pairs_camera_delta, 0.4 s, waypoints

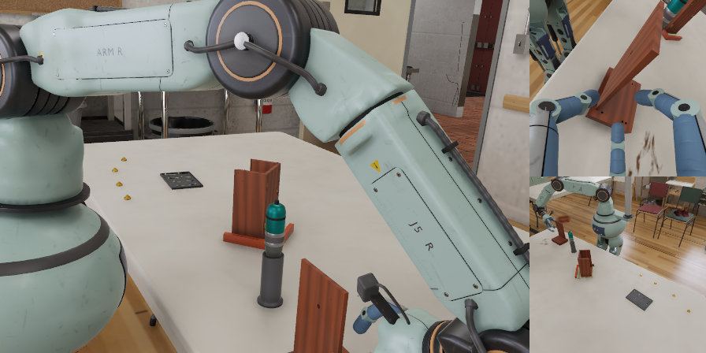R 115 219 629, -41 31 86, 88 -9 46, 50, tips 0 -33 146, 28 16 146, -28 16 147. Base. Camera 494, 6 -95 -29

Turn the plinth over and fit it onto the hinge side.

position x=-4 y=+4 z=+2 rotation rx=-0.1 ry=-0.1 rz=+0.0 grip=+1 thumb thumb_x=+0 thumb_y=+0 thumb_z=+0 index index_x=+0 index_y=+0 index_z=+0 middle middle_x=+0 middle_y=+0 middle_z=+0 | base forward=+0 left=+0 turn_left=+0.0
